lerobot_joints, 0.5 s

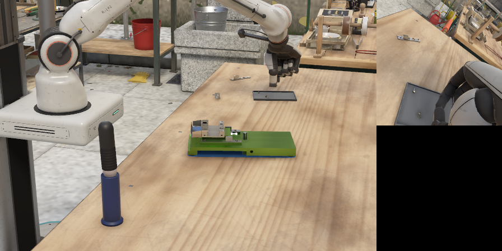R joints -29 47 71 27 57 -97, 630 461 801, 0 0 -100, 6 100 0, 0, tips 24 58 154, 27 74 156, 10 64 89, -15 61 80, -31 59 72. Torso joints 412. Base. Camera 949 -1615 1415, -27 90 -34, 96 29 0
{"j1.pos": -29.2, "j2.pos": 46.5, "j3.pos": 70.7, "j4.pos": 26.8, "j5.pos": 57.2, "j6.pos": -96.9, "grip.pos": 0, "thumb_x.pos": 24.4, "thumb_y.pos": 58.3, "thumb_z.pos": 154.0, "index_x.pos": 26.6, "index_y.pos": 74.4, "index_z.pos": 156.1, "middle_x.pos": 9.6, "middle_y.pos": 64.0, "middle_z.pos": 88.9, "ring_x.pos": -14.8, "ring_y.pos": 61.0, "ring_z.pos": 79.6, "little_x.pos": -31.2, "little_y.pos": 59.4, "little_z.pos": 72.5, "t1.pos": 411.8, "forward.pos": 0.0, "left.pos": 0.0, "turn_left.pos": 0.0}

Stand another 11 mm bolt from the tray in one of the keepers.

{"j1.pos": -24.9, "j2.pos": 34.2, "j3.pos": 86.3, "j4.pos": 29.9, "j5.pos": 44.1, "j6.pos": -81.9, "grip.pos": 0, "thumb_x.pos": 25.2, "thumb_y.pos": 63.6, "thumb_z.pos": 151.3, "index_x.pos": 27.6, "index_y.pos": 69.9, "index_z.pos": 153.6, "middle_x.pos": 9.6, "middle_y.pos": 64.2, "middle_z.pos": 89.0, "ring_x.pos": -15.1, "ring_y.pos": 61.5, "ring_z.pos": 79.3, "little_x.pos": -30.2, "little_y.pos": 58.6, "little_z.pos": 73.0, "t1.pos": 411.8, "forward.pos": 0.1, "left.pos": 0.1, "turn_left.pos": 0.0}
